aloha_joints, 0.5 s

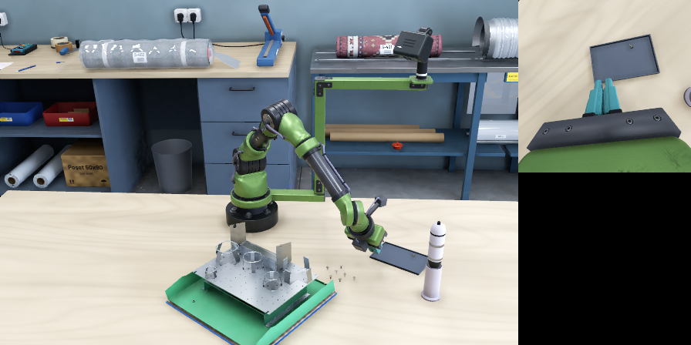R joints -28 43 18 94 10 70 36, 233 376 60, -53 33 -78, 52 85 0, 6. Camera 1553 246 907, -90 -13 -42, -12 99 -4
[-0.490, 0.742, 0.311, 1.644, 0.177, 1.226, 0.632, 0.06]

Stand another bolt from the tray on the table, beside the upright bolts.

[-0.804, 0.429, -0.021, 1.991, -0.241, 0.838, 1.108, 0.00]
